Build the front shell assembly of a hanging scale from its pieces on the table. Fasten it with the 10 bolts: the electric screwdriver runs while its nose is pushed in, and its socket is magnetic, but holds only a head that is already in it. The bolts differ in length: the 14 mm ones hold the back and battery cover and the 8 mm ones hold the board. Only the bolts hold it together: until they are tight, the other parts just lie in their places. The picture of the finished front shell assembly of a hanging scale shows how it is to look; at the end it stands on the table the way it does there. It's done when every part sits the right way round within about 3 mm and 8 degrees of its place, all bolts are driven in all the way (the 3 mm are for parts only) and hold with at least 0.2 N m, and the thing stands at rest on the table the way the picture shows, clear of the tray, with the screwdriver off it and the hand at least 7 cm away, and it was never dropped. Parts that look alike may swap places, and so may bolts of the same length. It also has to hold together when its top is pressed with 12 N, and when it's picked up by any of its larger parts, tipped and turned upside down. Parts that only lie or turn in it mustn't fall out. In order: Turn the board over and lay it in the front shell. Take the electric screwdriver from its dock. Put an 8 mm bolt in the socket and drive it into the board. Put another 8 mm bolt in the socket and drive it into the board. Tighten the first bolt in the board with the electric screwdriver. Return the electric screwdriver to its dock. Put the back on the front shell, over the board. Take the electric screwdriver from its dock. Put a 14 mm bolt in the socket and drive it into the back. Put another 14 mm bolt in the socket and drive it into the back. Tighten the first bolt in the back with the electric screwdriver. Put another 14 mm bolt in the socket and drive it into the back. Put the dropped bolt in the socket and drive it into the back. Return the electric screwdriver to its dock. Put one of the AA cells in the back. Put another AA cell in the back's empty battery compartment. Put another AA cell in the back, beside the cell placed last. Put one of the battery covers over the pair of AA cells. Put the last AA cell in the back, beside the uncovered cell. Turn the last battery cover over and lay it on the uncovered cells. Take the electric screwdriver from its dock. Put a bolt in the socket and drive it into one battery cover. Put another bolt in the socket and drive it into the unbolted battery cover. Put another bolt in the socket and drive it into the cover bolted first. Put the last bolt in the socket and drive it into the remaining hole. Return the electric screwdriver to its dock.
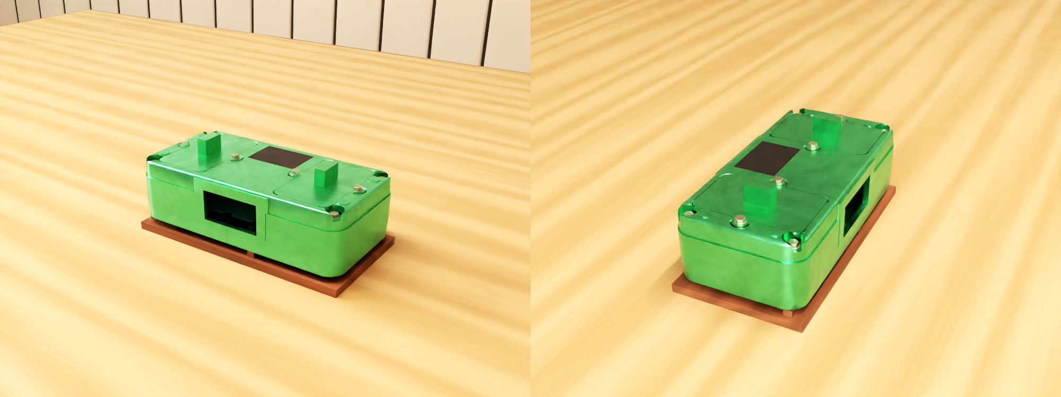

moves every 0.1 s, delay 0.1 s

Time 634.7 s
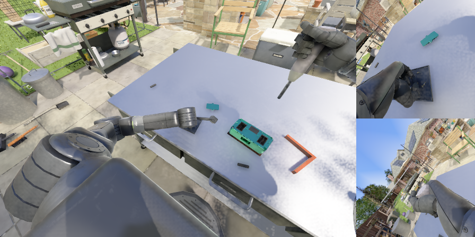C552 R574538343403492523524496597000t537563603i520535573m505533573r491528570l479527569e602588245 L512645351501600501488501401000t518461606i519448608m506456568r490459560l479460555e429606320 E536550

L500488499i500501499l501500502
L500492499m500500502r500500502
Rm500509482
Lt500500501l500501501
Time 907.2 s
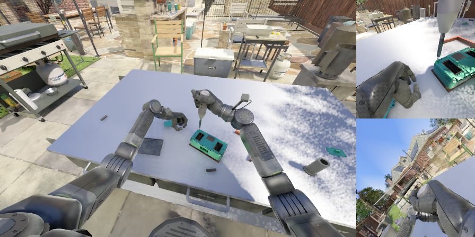C545 R511582360400495494495484599000t537565602i520535572m505533572r491528569l479528568e578613267 L505643371537586466431501428000t518464607i518442608m506457574r490460566l479461559e442614299 E514542

R501499499r498512483
hold
Rt497509494
hold
Ri502509480
Rl499513478
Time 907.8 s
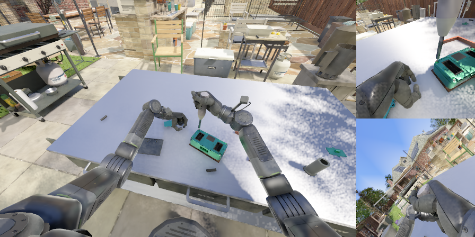C545 R511583360400494494495483598000t537565602i520535572m505533572r491528569l479528568e577614267 L505643371537586466431501428000t518464607i518442608m506457574r490460566l479461559e442614299 E514542

hold
hold
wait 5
Rl498513478
hold
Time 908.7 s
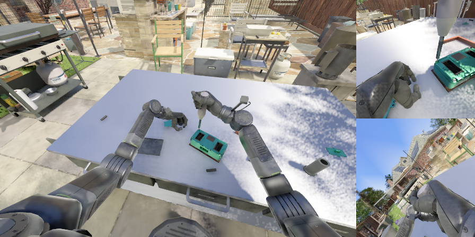C545 R511583360400494494495483598000t537565602i520535572m505533572r491528569l479527568e577614267 L505643371537586466431501428000t518464607i518442608m506457574r490460566l479461559e442614299 E514542

hold
hold
hold
Rl499513478
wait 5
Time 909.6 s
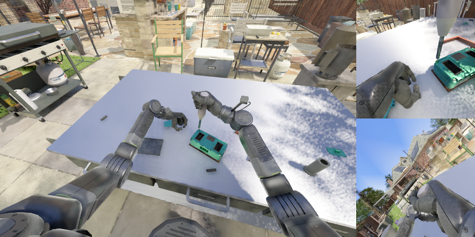C545 R511583360400494494495483598000t537565602i520535572m505533572r491528569l479528568e577614267 L505643371537586466431501428000t518464607i518442608m506457574r490460566l479461559e442614299 E514542

hold
Rl498513478
R500499498r499512482
R500501499
R500503499
R500503499
R500502498
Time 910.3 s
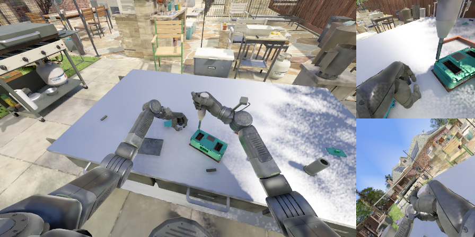C545 R511585360400494494495483598000t537565602i520535572m505533572r491528569l479527568e577614267 L505643371537586466431501428000t518464607i518442608m506457574r490460566l479461559e442614299 E514542

R500501498
R500501499
R500501499
R500501499
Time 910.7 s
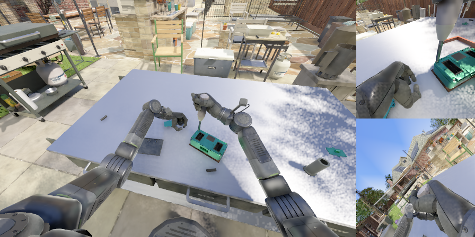C545 R511586360400494494495483598000t537565602i520535572m505533572r491528569l479527568e576615266 L505643371537586466431501428000t518464607i518442608m506457574r490460566l479461559e442614299 E514542

R500501499l499513478e502500500
R500501499
R500501499r498512483
R500500498
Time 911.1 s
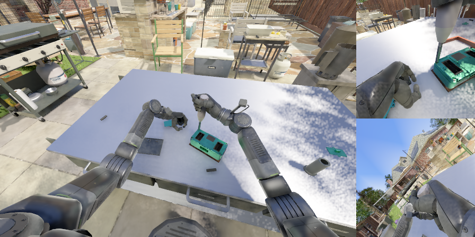C545 R511587360400494494495483598000t537565602i520535572m505533572r491528569l479528568e577615266 L505642370537586466431501428000t518464607i518442608m506457574r490460566l479461559e442614299 E514542

R500500498
R500501499
Rm500509484
R500498499
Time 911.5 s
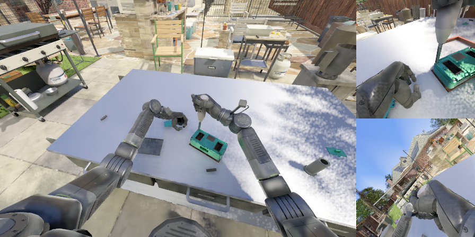C545 R511587360400494494495483598000t537565602i520535572m505533572r491528569l479528568e576615266 L505642371537586466431501428000t518464607i518442608m506457574r490460566l479461559e442614299 E514542

hold
hold
Rr499512483
Rl498513478
hold
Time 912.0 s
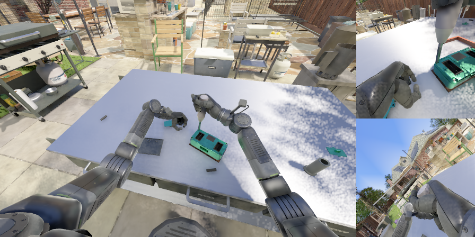C545 R511587360400495494495483598000t537565602i520535572m506533572r491528569l479528568e576615266 L505642370537586466431501428000t518464607i518442608m506457574r490460566l479461559e442614299 E514542

Rm500510485
hold
hold
R500499499i501509481
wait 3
R500499498m499510485r498512483
Rl499513478
Ri502509481
R501499498
hold
R501498499
hold
R501499500m500510485
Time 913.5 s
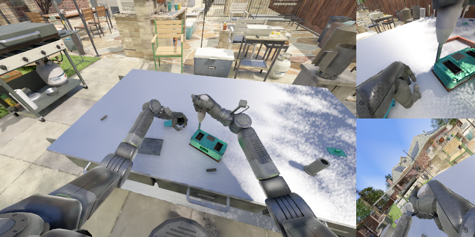C545 R511587360400495494495483598000t536565602i520535572m505533572r491528569l479528568e576615266 L505642370537586466431501428000t518464607i518442608m506457574r490460566l479461559e442614299 E514542

R500499500t498509495
R500498499
Rl498513478
hold
hold
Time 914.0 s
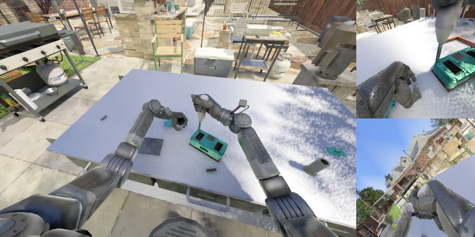C545 R511587360400494494495483598000t537565603i520535572m505533572r491528569l479528568e576615266 L505642370537586466431501428000t518464607i518442608m506457574r490460566l479461559e442614299 E514542

hold
Rt497509494
hold
Rt497509493e475509498
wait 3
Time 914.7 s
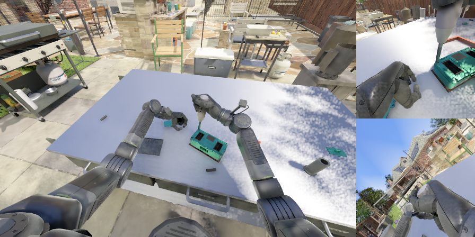C545 R511587360400494494495483598000t537566601i520535572m505533572r491528569l479527568e570618265 L505642370537586466431501428000t518464607i518442608m506457574r490460566l479461559e442614299 E514542

hold
Rl499513478
hold
Rt497508496r499512484
hold
hold
hold
Rm500510486
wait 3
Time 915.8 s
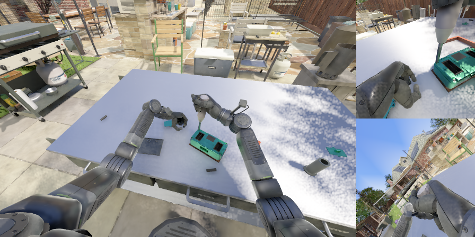C545 R511587360400494494495483598000t537565602i520535572m506533572r491528569l479528568e570618265 L505642370537586466431501428000t518464607i518442608m506457574r490460566l479461559e442614299 E514542

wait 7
R500500499
R500502499r498512483
R500505499500500500500
R500506499m499510485
R500505499499500501500
Rt498509494l498513478
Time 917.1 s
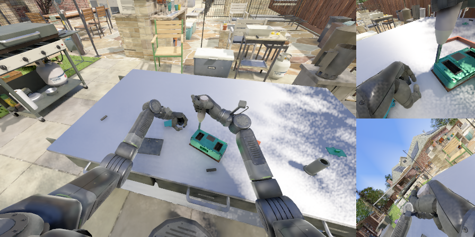C545 R511588360400495494495483598000t537565602i520535572m505533572r491528569l479528568e570618265 L505642371537586466431501428000t518464607i518442608m506457574r490460566l479461559e442614299 E514542

hold
R500504499
R500504499499500502500
hold
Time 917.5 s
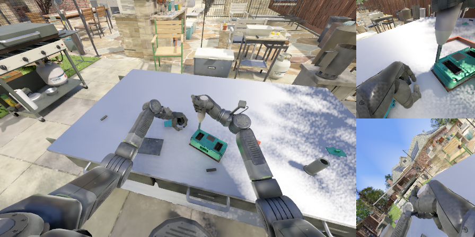C545 R511588360400495494495483598000t537565602i520535572m505533572r491528569l479528568e570618265 L505642371537586466431501428000t518464607i518442608m506457574r490460566l479461559e442614299 E514542

Rm500510485
hold
hold
hold
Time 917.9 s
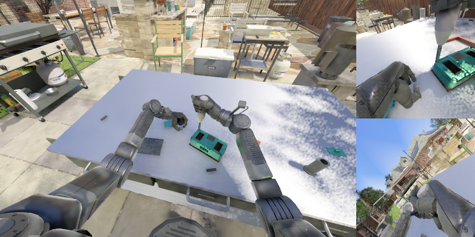C545 R511588360400494494495483598000t537565602i520535572m505533572r491528569l479528568e570618265 L505642371537586466431501428000t518464607i518442608m506457574r490460566l479461559e442614299 E514542

Rt497509494
R500504499
hold
Rt497509495
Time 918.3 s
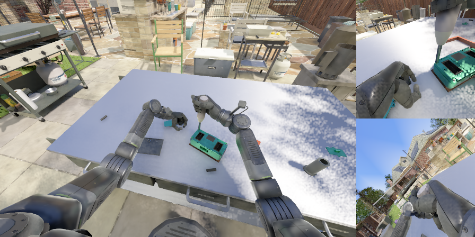C545 R511588360400495494495483598000t537565602i520535572m506533572r491528569l479528568e570618265 L506642371537586466431501428000t518464607i518442608m506457574r490460566l479461559e442614300 E514542

R500503498r499512483
hold
hold
hold
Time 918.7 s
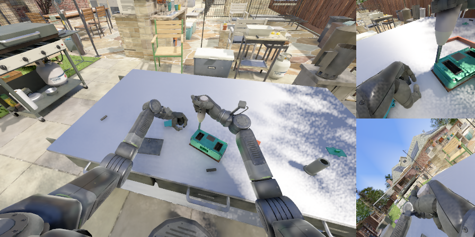C545 R511588360400495494495483598000t537565602i520535572m506533572r492528569l479528568e570618265 L505642371537586466431501428000t518464607i518442608m506457574r490460566l479461559e442614299 E514542

R500503499
Re478507497
Rl499513478
hold
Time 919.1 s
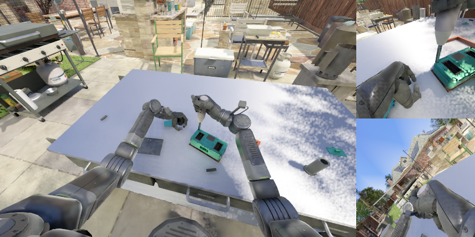C545 R511588360400494494495483598000t537565602i520535572m506533572r492528569l479528568e567618265 L505642371537586466431501428000t518464607i518442608m506457574r490460566l479461559e442614299 E514542

Rr498512483
R500504498
hold
Rt496509494
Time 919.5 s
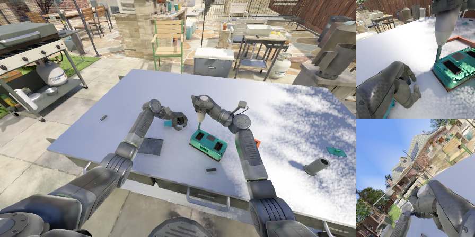C545 R511588360400494494495483598000t537565602i520535572m506533572r491528569l479528568e565619265 L505642371537586466431501428000t518464607i518442608m506457574r490460566l479461559e442614299 E514542

R500504499
Ri502509480
hold
Rl498513478
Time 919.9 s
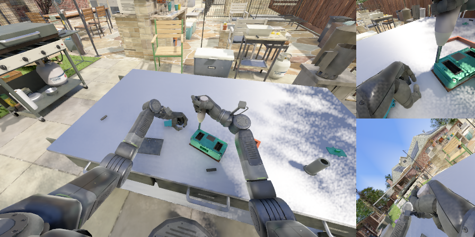C545 R511589360400494494495483598000t536565602i520535572m506533572r491528569l479528568e565619265 L505642371537586466431501428000t518464607i518442608m506457574r490460566l479461559e442614299 E514542

hold
R500504499
hold
hold
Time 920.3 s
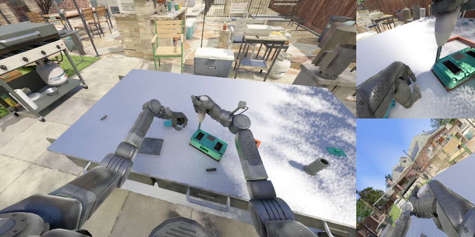C545 R511589360400494494495483598000t536565602i520535572m506533572r491528569l479528568e565619265 L505642371537586466431501428000t518464607i518442608m506457574r490460566l479461559e442614299 E514542

Rt497509495
R500504498
hold
hold
